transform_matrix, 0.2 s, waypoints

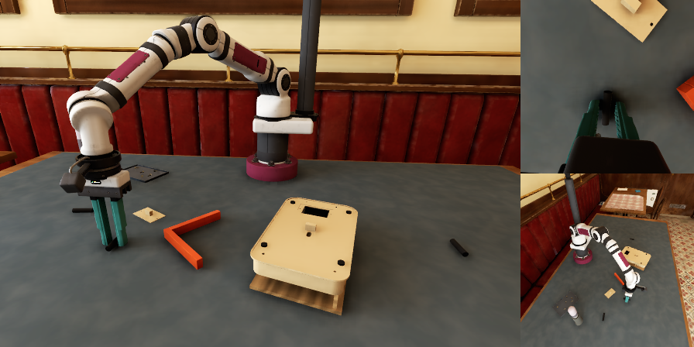R 439 -298 14, 0 0 -100, 3 100 0, 20. Camera 898 12 334, -93 -5 -35, -6 100 1
matrix: -1.000 0.028 0.002 0.439 0.028 1.000 0.000 -0.298 -0.002 0.000 -1.000 0.014; gripper: 0.020

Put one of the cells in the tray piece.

matrix: -1.000 0.028 0.003 0.439 0.028 1.000 0.000 -0.298 -0.003 0.000 -1.000 0.014; gripper: 0.000
